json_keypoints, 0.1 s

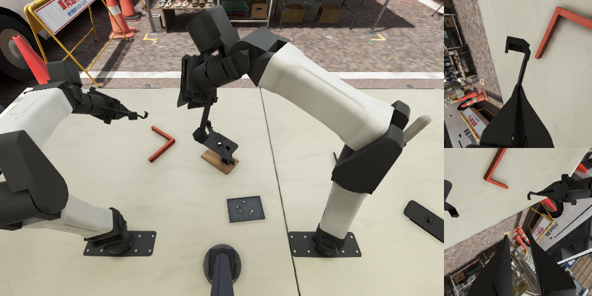R 322 99 302, 50 60 -62, -35 80 49, 27. L 428 315 184, 70 -16 -69, -61 37 -70, 2. Camera -85 0 639, 62 0 -78, 0 -100 0
{"right": {"points": [262.8, 26.0, 376.7, 330.8, 79.6, 290.3, 314.2, 117.4, 313.8]}, "left": {"points": [343.2, 334.3, 267.1, 420.8, 319.0, 176.2, 434.4, 310.7, 191.9]}}

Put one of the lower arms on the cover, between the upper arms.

{"right": {"points": [262.7, 25.9, 376.8, 330.7, 79.6, 290.4, 314.2, 117.3, 313.9]}, "left": {"points": [337.4, 309.3, 281.7, 424.3, 284.0, 202.2, 433.2, 274.6, 217.5]}}
